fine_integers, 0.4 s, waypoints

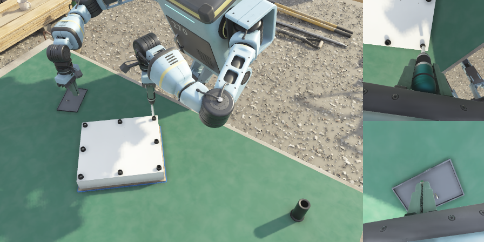R 545 -263 811, -3 12 -99, 89 46 3, 2. L 380 97 977, 0 -1 -100, -64 -77 1, 31. Base. Camera 863 829 1819, -43 -49 -76, -76 65 0
54478,-26293,81096,-15804,-26127,-1327,190,38023,9684,97652,29461,-10597,83,3073,0,0,0

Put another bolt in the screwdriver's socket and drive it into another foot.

49950,-17585,84798,-15277,-21113,-6263,0,40648,3598,102943,30083,-8635,131,0,17,-17,-1
